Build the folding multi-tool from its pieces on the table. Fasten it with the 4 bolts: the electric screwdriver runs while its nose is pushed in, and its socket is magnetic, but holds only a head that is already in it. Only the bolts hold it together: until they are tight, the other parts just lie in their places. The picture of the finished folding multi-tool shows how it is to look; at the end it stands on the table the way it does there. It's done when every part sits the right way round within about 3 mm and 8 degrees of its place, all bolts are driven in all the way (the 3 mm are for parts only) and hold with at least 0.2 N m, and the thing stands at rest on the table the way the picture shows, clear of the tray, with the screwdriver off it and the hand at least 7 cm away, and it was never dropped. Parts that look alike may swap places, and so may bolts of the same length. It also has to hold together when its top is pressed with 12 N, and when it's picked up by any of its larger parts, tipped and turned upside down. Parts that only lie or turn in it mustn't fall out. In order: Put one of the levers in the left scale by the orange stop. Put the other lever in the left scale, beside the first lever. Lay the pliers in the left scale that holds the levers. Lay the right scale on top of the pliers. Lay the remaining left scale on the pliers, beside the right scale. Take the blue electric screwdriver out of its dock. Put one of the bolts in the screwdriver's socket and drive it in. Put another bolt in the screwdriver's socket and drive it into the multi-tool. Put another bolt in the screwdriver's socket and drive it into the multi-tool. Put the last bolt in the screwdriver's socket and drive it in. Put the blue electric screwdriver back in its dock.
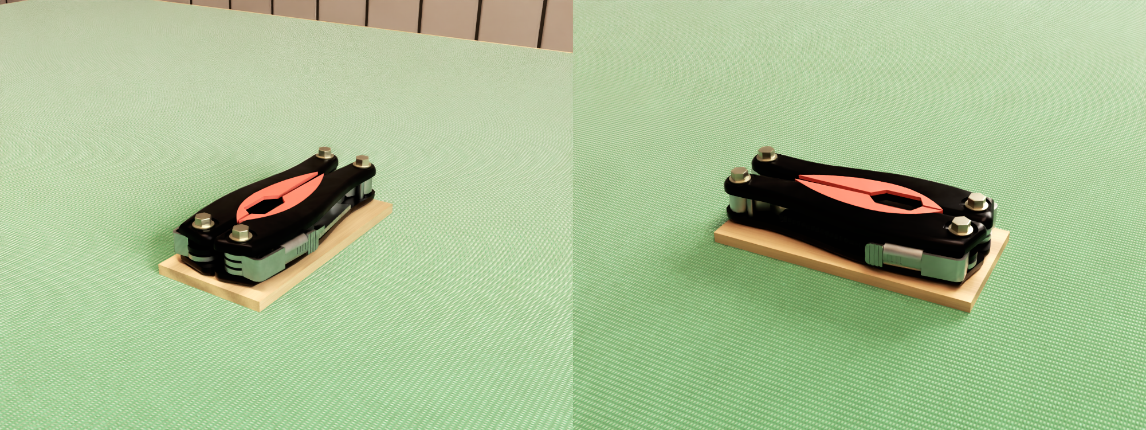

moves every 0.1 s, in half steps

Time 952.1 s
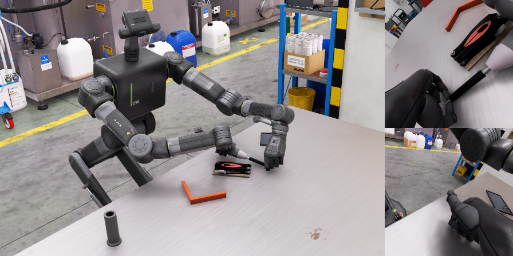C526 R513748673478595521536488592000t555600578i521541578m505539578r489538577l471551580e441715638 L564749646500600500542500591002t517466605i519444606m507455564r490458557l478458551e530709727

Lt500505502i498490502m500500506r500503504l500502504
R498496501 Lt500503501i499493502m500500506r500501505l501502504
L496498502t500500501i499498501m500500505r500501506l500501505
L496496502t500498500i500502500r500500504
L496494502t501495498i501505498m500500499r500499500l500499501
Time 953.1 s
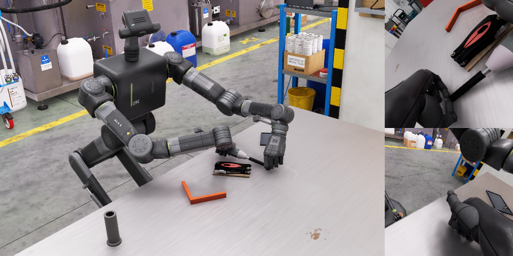C526 R513749673478595521537488592000t555600578i521541578m505539578r489537577l471551580e441715638 L564749646500600500542500591000t518464604i519442606m507457570r490460562l479460556e530709727

hold
Lm499499502r500500502l500500502
Lt501500500
Lt500499500
hold
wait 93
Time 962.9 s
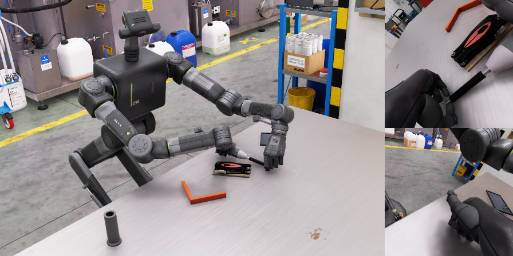C526 R513749673478595521537488592000t555600578i521541578m505539578r489537577l471551580e441715638 L564749646500600500542500591006t517468607i518438608m506457574r490460566l479461560e530709727

R495492503
R491486504
R483478506
R475468508
R471454509503502501500e484494481
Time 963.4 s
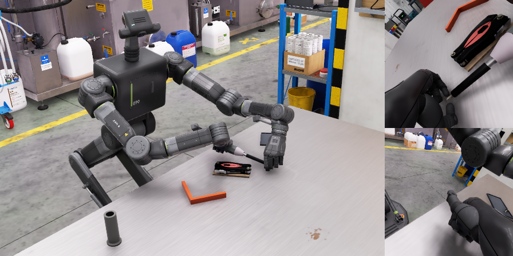C526 R509744674478595521537488592000t555600578i521541578m505539578r489538577l471551580e439716637 L564749646500600500542500591006t517468607i518438608m506457574r490460566l479461560e530709727

R473438509506502504500
R482426504511506510500 L497492499
R491420500516508515500e509470487 L496486502
R497410495520512519500e515454481 L496474500499500503500
R501404493523512525500 L490464498498498505500
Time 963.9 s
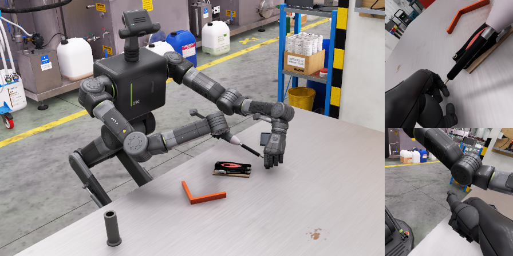C526 R506725675468588536545481587000t555600578i521541578m505539578r489537577l471551580e439710632 L564746646499600499542501591006t517468607i518438608m506457574r490460566l479461560e530708727

R502400490526514525500e518454491 L480450490495498513500
R503404488526514525500e514450487 L468446484492498520500
R498406483525514524500 L457446476489498528500
R496408482525514524500 L449452471487498533500
R497406484525514524500 L442458468486498536500
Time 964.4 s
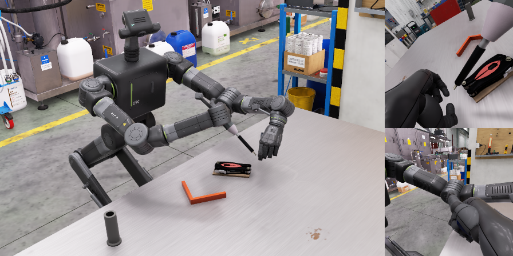C526 R506701672455568558560475576000t555600578i521541578m505539578r489537577l471551580e442700630 L554733640477597491538518591006t517468607i518438608m506457574r490460566l479461560e529706724

R499406485523514525500e506470495 L440466467486498536500
R497408484524512526500 L435474467486498536500
R495410480526512525500 L432480469486496536500
R494410478525514524500 L429492468486496536500
R497410479525514524500e495476489 L433504468487496533500
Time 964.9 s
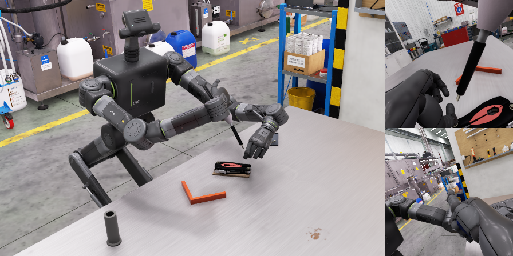C526 R506678668450541576574475562000t555600578i521541578m505539578r489537577l471551580e442694628 L537729631450584479527539588006t517468607i518437608m506457574r490460566l479461560e523712721

R496416473525514524500 L444512471489498528500
R495432462524512526500 L457518481492498520500
R493462457524514526500 L473518491494498512500
R493496459523514525500 L483514497496500506500
R492534466522512523500 L493506499
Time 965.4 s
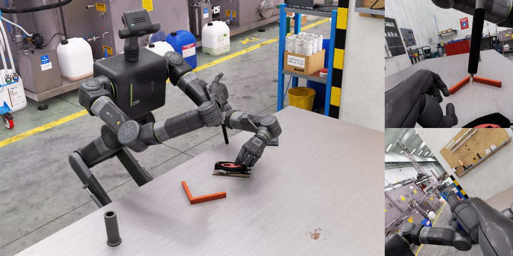C526 R505667659454512588586482547000t555600578i521541578m505539578r489537577l471551580e438694624 L528733627439575474520547586006t517468607i518437608m506457574r490460566l479461560e517718719

R493558472522512523500
R491568482518510518500 L499498503
R493560490512508512500
R495542498508504507500
R498526501
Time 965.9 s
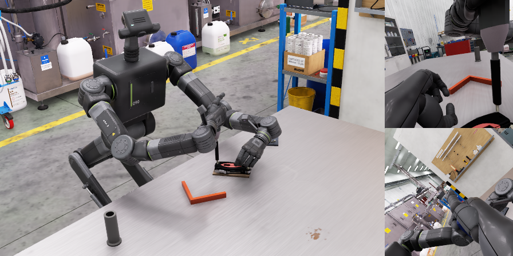C526 R504681655460493591591487539000t555600578i521541578m505539578r489537577l471551580e430708624 L528733627439575474520547586006t517468607i518437608m506457574r490460566l479461560e517718719

R499510503
hold
R499496503497500499500
hold
R497496504
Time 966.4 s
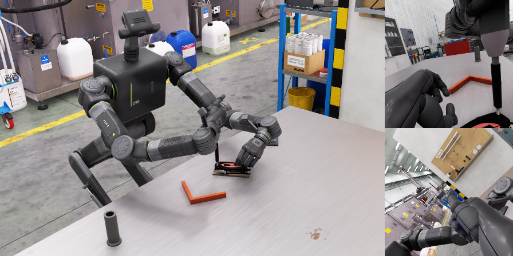C526 R504682655460493591591488539000t555600578i521541578m505539578r489537577l471551580e430709625 L528733627439575474520547586006t517468607i518437608m506457574r490460566l479461560e517718719

hold
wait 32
R499498503
R497500504
R496500506
R495500507
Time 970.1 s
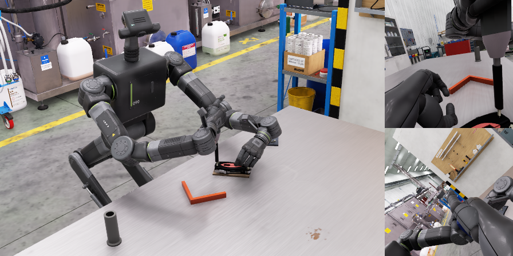C526 R504682655460494591591488539000t555600578i521541578m505539578r489537577l471551580e430709625 L528733627439575474520547586006t517468607i518437608m506457574r490460566l479461560e517718719

R494500505
hold
hold
R499496503
hold
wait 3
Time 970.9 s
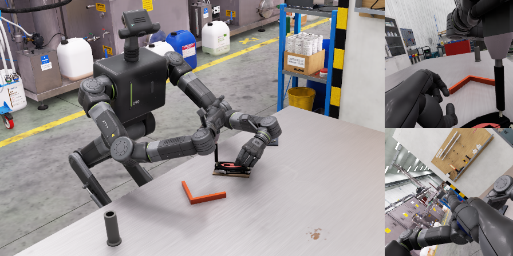C526 R504683656460494591591488539000t555600578i521541578m505539578r489537577l471551580e429710625 L528733627439575474520547586006t517468607i518437608m506457574r490460566l479461560e517718719

hold
hold
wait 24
R497500504
hold
R499500503
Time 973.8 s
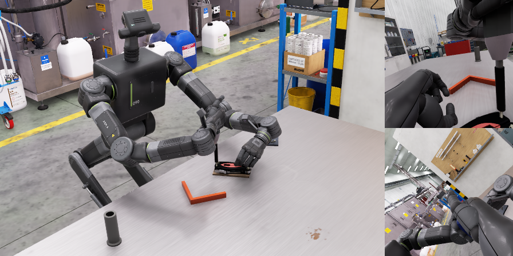C526 R503683656460494591591487539000t555600578i521541578m505539578r489537577l471551580e429710625 L528733627439575474520547586006t517468607i518437608m506457574r490460566l479461560e517718719

R499500503
R499500503
hold
hold
hold
hold
hold
hold
hold
hold
hold
R498500501
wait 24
R501498502
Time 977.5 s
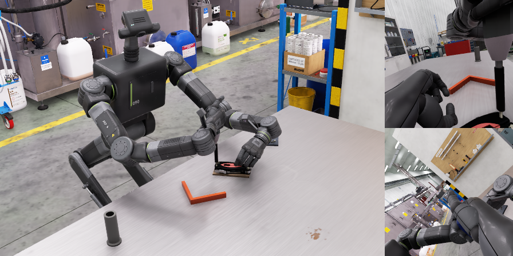C526 R504684656460494591591488539000t555600578i521541578m505539578r489537577l471551580e429710625 L528733627439575474520547586006t517468607i518437608m506457574r490460566l479461560e517718719

R500496500
R500492500
R498490501
R499492503
R500492504
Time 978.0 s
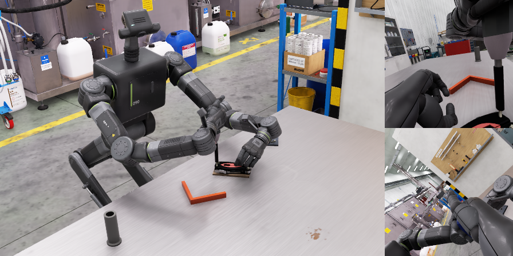C526 R504683656460494591591488539000t555600578i521541578m505539578r489537577l471551580e429710625 L528733626439575474520547586006t517468607i518437608m506457574r490460566l479461560e517718719

R500496504
hold
R499500503
R499500503
R499502503
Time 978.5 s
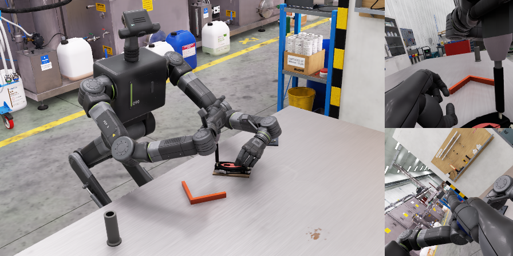C526 R504683656460494591591488539000t555600578i521541578m505539578r489537577l471551580e430710625 L528733627439575474520547586006t517468607i518437608m506457574r490460566l479461560e517718719

hold
hold
hold
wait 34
R496496502
R496494502
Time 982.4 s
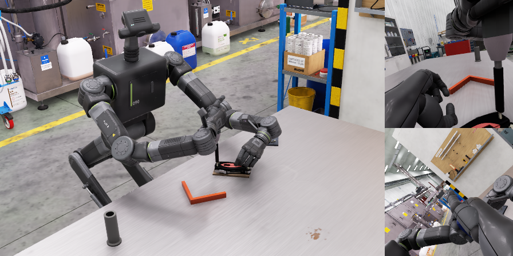C526 R504683656460494591591488539000t555600578i521541578m505539578r489537577l471551580e430710625 L528733627439575474520547586006t517468607i518437608m506457574r490460566l479461560e517718719

R496492502
R496492502
R496492500
hold
R496496502
R496498502
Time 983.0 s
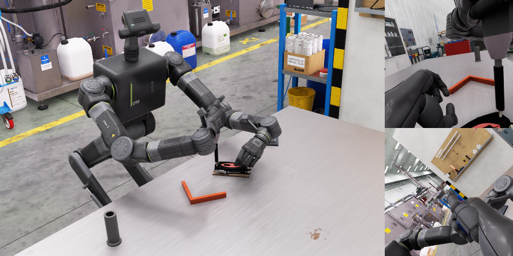C526 R504683656460494591591488539000t555600578i521541578m505539578r489537577l471551580e429710625 L528733627439575474520547586006t517468607i518437608m506457574r490460566l479461560e517718719

R496500502
R499500503
R499500503
hold
hold
hold
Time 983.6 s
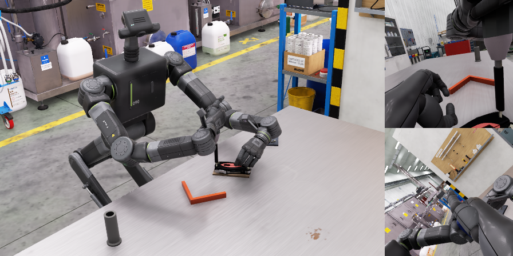C526 R504683656460494591591488539000t555600578i521541578m505539578r489537577l471551580e429710625 L528733627439575474520547586006t517468607i518437608m506457574r490460566l479461560e517718719

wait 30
R499496503
R501494502
R501492502
R501494502
hold
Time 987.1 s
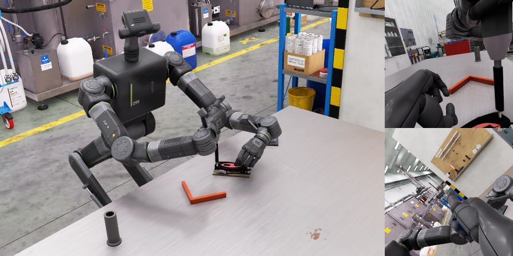C526 R504683655460494591591488539000t555600578i521541578m505539578r489537577l471551580e430710625 L528733626439575474520547586006t517468607i518437608m506457574r490460566l479461560e517718719

R499498503
R499500503
R499502503
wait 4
R498500501
hold
hold
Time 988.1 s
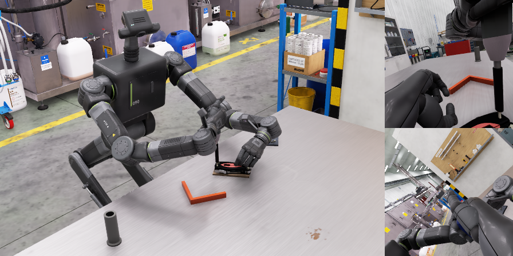C526 R504684656460494591591488539000t555600578i521541578m505539578r489537577l471551580e430710625 L528733627439575474520547586006t517468607i518437608m506457574r490460566l479461560e517718719

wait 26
R498498501
R498496501
R498492501
R496492502
hold
R495492503
hold
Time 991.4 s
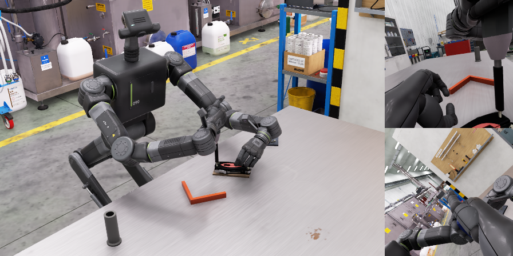C526 R504683655460494591591488539000t555600578i521541578m505539578r489537577l471551580e430710625 L528733627439575474520547586006t517468607i518437608m506457574r490460566l479461560e517718719

R497496504
hold
R497500504
hold
R496500502
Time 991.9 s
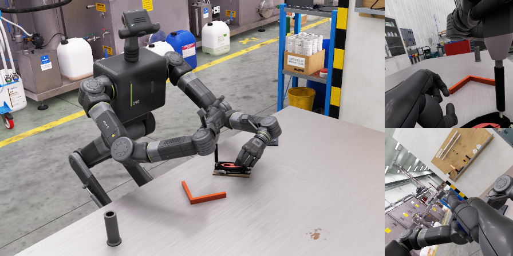C526 R504683656460493591591488539000t555600578i521541578m505539578r489537577l471551580e429710625 L528733627439575474520547586006t517468607i518437608m506457574r490460566l479461560e517718719

hold
hold
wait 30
R499496503
R499494503
hold
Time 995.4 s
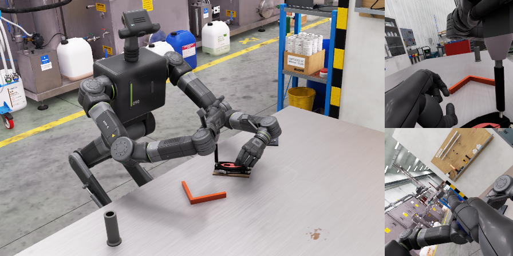C526 R504683656460494591591488539000t555600578i521541578m505539578r489537577l471551580e429710625 L528733627439575474520547586006t517468607i518437608m506457574r490460566l479461560e517718719

R498492501
R498492501
R500492500
R500496500
R499500503
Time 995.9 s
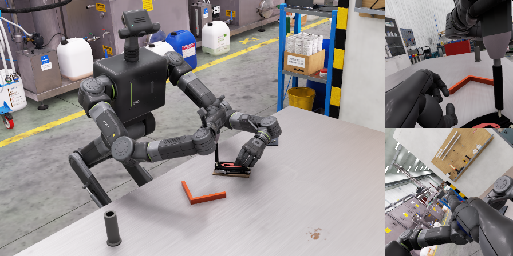C526 R504683655460494591591488539000t555600578i521541578m505539578r489537577l471551580e430710625 L528733627439575474520547586006t517468607i518437608m506457574r490460566l479461560e517718719

R497502504
R497502504
hold
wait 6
R498498501
R500500500
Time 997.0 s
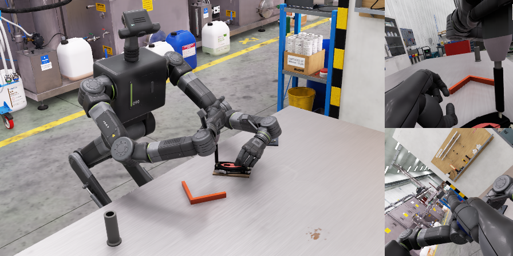C526 R504684655460493591591488539000t555600578i521541578m505539578r489537577l471551580e430710625 L528733627439575474520547586006t517468607i518437608m506457574r490460566l479461560e517718719

hold
R498498501
hold
hold
hold
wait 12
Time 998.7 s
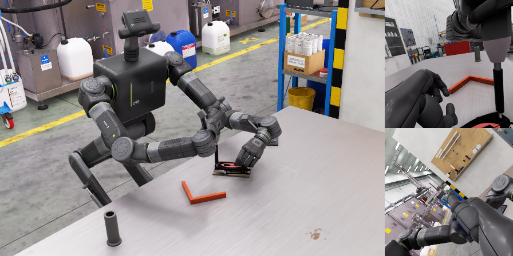C526 R504684655460493591591488539000t555600578i521541578m505539578r489537577l471551580e430710625 L528733627439575474520547586006t517468607i518437608m506457574r490460566l479461560e517718719

hold
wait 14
R498498501
R498500501
R501502502
hold
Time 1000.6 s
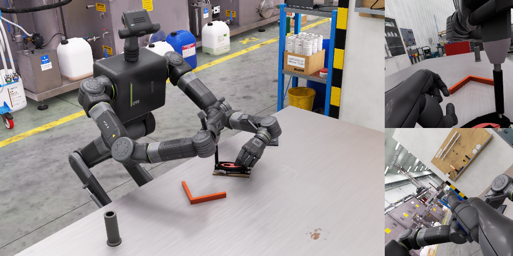C526 R504685655460493591591488539000t555600578i521541578m505539578r489537577l471551580e430711626 L528733627439575474520547586006t517468607i518437608m506457574r490460566l479461560e517718719

hold
R496496502
hold
hold
hold
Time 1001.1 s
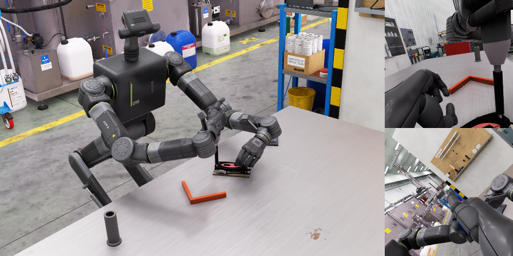C526 R504685655460493591591488539000t555600578i521541578m505539578r489537577l471551580e430711626 L528733627439575474520547586006t517468607i518437608m506457574r490460566l479461560e517718719

L499502503
L497506504
L497508504
L499510503
L499510503
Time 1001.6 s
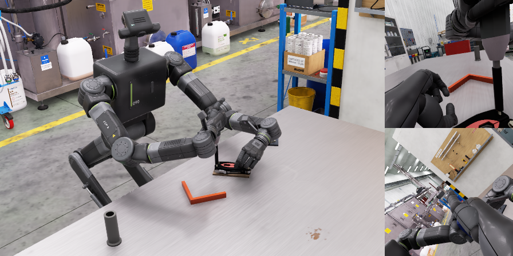C526 R504685655460493591591488539000t555600578i521541578m505539578r489537577l471551580e430711626 L528735627439575474520547586006t517468607i518437608m506457574r490460566l479461560e517719719

L499508503
L499504503
L499502503
hold
hold
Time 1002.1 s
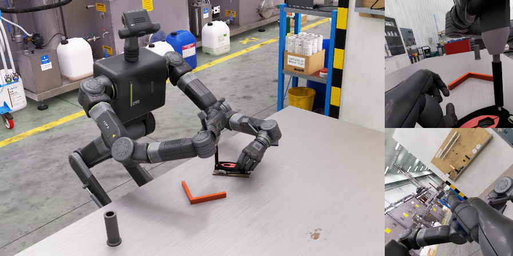C526 R504685655460493591591488539000t555600578i521541578m505539578r489537577l471551580e430711626 L529737627439575474520547586006t517468607i518437608m506457574r490460566l479461560e517719719

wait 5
L499498503
L499500503
hold
hold
hold
Lt500501499
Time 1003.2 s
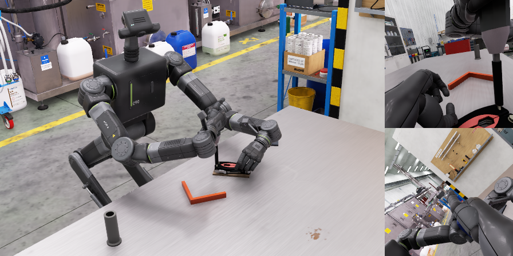C526 R504685655460493591591488539000t555600578i521541578m505539578r489537577l471551580e430711626 L529737627439575474520547586005t518467607i518437608m506457574r490460566l479461560e517719719

hold
hold
R499500503 Lt500502500
R499504503
R498506501 L497498504t500502501
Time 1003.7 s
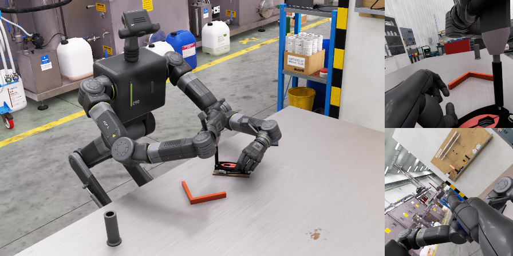C526 R504686655460493591591488539000t555600578i521541578m505539578r489537577l471551580e430711626 L529737627440575474520546586005t518467605i518437608m506457574r490460566l479461560e517719719

R498506501
R498508501 Lt499502501
hold
Lt499502501
hold
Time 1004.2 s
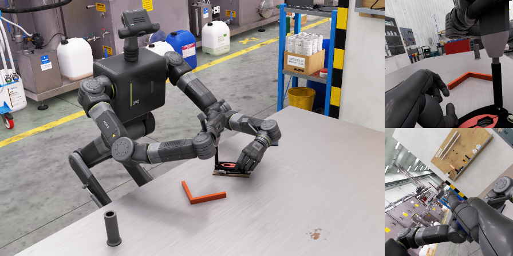C526 R504687655460494591591487539000t555600578i521541578m505539578r489537577l471551580e430711626 L529737627439575474520546586006t518468606i518437608m506457574r490460566l479461560e517719719

hold
R500504500501500502500
hold
R500506500
hold
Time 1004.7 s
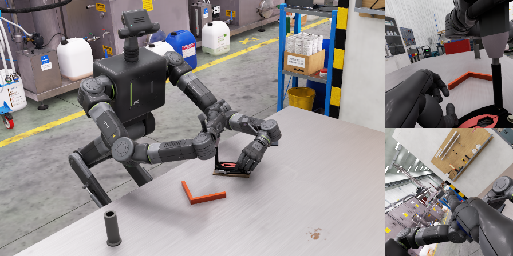C526 R504687655460494591591487539000t555600578i521541578m505539578r489537577l471551580e430711626 L529737627440575474520546586006t518468606i518437608m506457574r490460566l479461560e517719719

hold
hold
hold
hold
R499504503
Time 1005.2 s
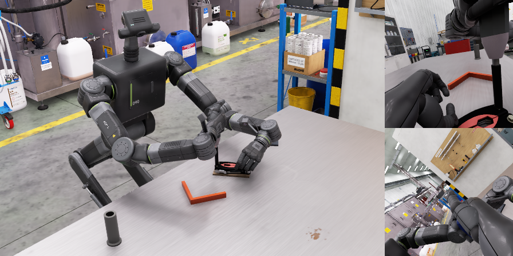C526 R504687655460494591591487539000t555600578i521541578m505539578r489537577l471551580e430711626 L529737627440575474520546586006t518468606i518437608m506457574r490460566l479461560e517719719

hold
R500506500
hold
hold
Lt499501500
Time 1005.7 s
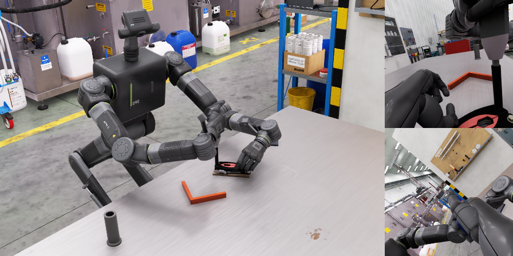C526 R504687655460494591591487539000t555600578i521541578m505539578r489537577l471551580e430711626 L529737627440575474520546586006t518468606i518437608m506457574r490460566l479461560e517719719

hold
hold
R499506503
hold
Lt498500500
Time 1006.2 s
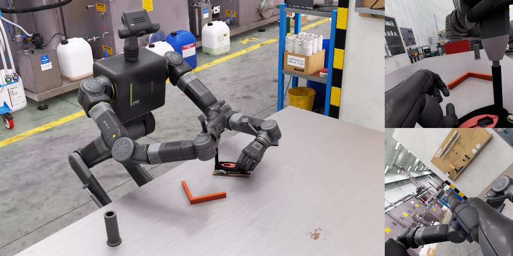C526 R504688655460494591591487539000t555600578i521541578m505539578r489537577l471551580e430712626 L529737627440575474520546586006t518468606i518437608m506457574r490460566l479461560e517719719

Lt498500499
hold
hold
R500506500
Lt499501500
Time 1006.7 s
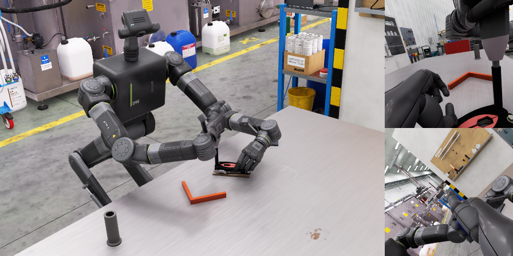C526 R504688655460494591591487539000t555600578i521541578m505539578r489537577l471551580e430712626 L529737627440575474520546586006t517468605i518437608m506457574r490460566l479461560e517719719

hold
hold
Lt500502501
R498506501
hold
